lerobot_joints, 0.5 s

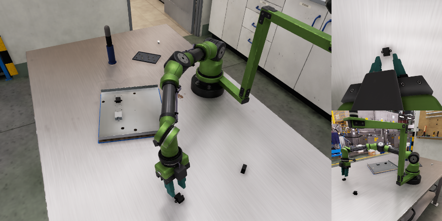R joints -24 74 60 44 -74 88 -71, 422 451 50, -6 20 -98, 97 25 -1, 35. Camera 634 802 752, -33 -66 -67, -90 44 0
{"j1.pos": -24.3, "j2.pos": 73.9, "j3.pos": 60.0, "j4.pos": 43.5, "j5.pos": -73.8, "j6.pos": 87.9, "j7.pos": -70.5, "grip.pos": 37}

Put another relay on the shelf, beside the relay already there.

{"j1.pos": -24.9, "j2.pos": 74.6, "j3.pos": 60.4, "j4.pos": 42.9, "j5.pos": -73.2, "j6.pos": 85.9, "j7.pos": -68.5, "grip.pos": 37}
